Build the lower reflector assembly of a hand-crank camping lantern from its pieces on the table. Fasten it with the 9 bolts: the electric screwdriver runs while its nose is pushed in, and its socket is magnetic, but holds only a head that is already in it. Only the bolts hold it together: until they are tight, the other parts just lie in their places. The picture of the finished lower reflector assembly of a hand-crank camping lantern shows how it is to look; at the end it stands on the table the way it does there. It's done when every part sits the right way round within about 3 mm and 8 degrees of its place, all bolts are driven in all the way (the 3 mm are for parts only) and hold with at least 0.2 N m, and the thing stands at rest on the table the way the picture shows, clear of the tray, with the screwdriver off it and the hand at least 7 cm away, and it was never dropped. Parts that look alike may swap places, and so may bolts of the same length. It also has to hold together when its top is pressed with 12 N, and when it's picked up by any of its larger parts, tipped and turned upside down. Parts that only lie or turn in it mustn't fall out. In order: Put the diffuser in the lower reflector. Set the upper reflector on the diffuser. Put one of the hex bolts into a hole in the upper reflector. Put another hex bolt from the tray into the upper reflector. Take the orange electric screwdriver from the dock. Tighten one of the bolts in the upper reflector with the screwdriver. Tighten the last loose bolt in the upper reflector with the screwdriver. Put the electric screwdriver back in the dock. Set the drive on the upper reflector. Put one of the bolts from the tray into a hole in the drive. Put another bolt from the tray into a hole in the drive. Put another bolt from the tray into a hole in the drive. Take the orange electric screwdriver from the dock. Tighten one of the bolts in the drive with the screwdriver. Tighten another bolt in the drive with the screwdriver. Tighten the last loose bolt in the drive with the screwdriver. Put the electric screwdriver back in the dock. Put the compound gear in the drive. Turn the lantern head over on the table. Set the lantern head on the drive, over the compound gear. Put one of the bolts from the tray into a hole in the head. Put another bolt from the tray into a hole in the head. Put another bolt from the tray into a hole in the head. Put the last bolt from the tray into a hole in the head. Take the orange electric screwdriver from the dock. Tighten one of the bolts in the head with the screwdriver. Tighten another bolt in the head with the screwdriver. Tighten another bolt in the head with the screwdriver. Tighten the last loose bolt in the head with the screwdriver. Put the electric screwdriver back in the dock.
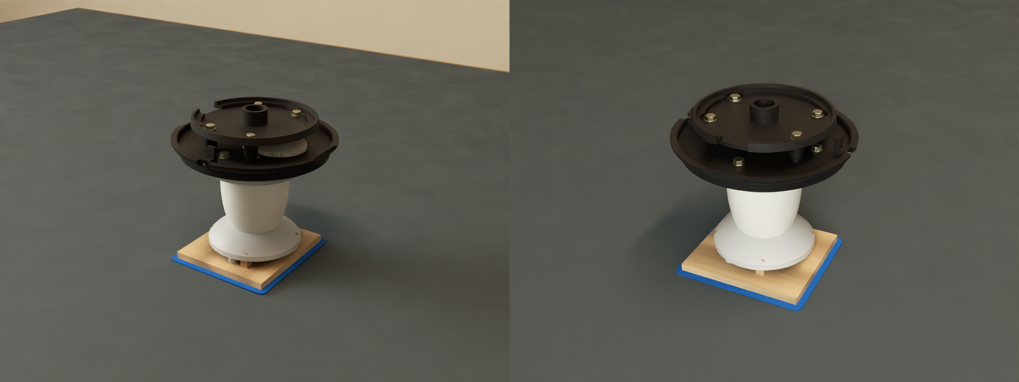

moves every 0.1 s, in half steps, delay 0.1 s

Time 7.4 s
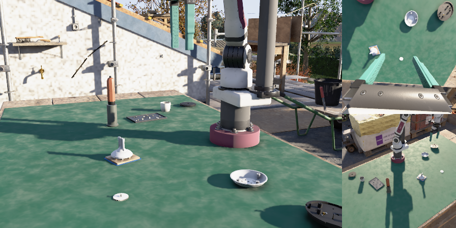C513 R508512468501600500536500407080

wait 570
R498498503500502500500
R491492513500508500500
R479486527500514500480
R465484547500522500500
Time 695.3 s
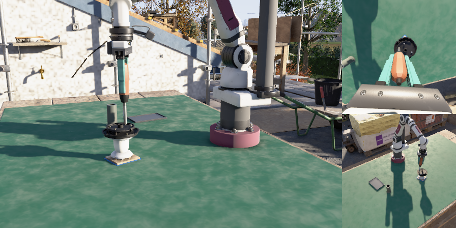C513 R466546514500600502488502401029

hold
hold
hold
hold
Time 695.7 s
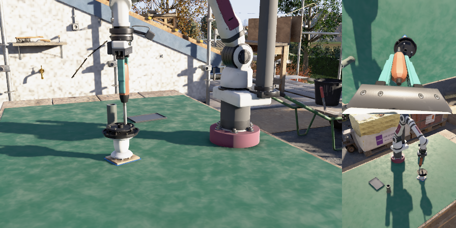C513 R466546514500600502488502401029

hold
hold
hold
hold
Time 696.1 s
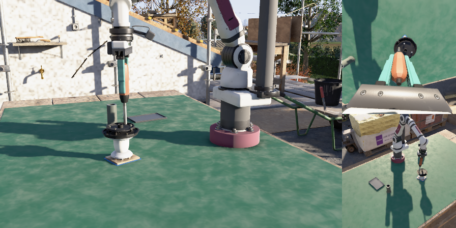C513 R466546514500600502488502401029

hold
hold
hold
hold
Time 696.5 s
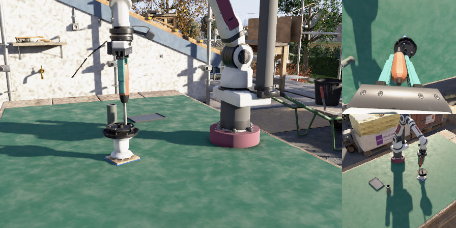C513 R466546514500600502488502401029

hold
hold
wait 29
R500506500
R500508500
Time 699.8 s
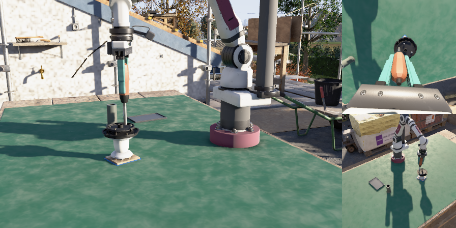C513 R466546514500600502488502401029

hold
hold
R500506500
hold
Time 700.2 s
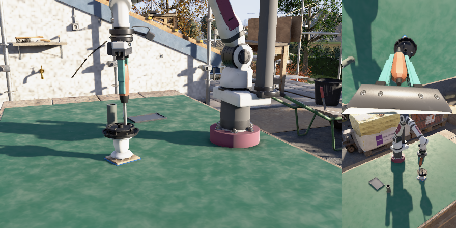C513 R466546514500600502488502401029

R500508500
hold
hold
hold
